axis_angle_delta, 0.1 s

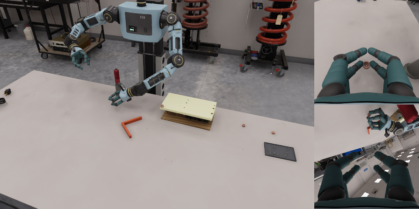R 483 -232 259, 52 74 -42, -59 67 45, 35, tips 18 -26 131, 19 25 131, -19 25 131, -19 -25 131. L 531 -26 59, 23 -85 -47, -97 -26 0, 0, tips 18 10 129, 19 -6 128, -19 -15 130, -19 15 130. Base. Camera 1589 687 929, -76 -28 -59, -35 94 0

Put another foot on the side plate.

right position: 0.0 0.0 0.0; rotation: -0.52 -0.25 -0.82 0.1; gripper: 3.4; thumb: 0.0 0.1 0.0; index: 0.0 -0.1 0.0; middle: 0.0 0.0 0.0; ring: 0.0 0.0 0.0
left position: -1.8 4.7 2.2; rotation: 0.04 0.03 -1.00 1.8; gripper: 0.1; thumb: 0.0 0.0 0.0; index: 0.0 -0.1 0.0; middle: 0.0 0.7 -0.2; ring: 0.0 -0.6 -0.2
base: 0.0 0.0 0.0
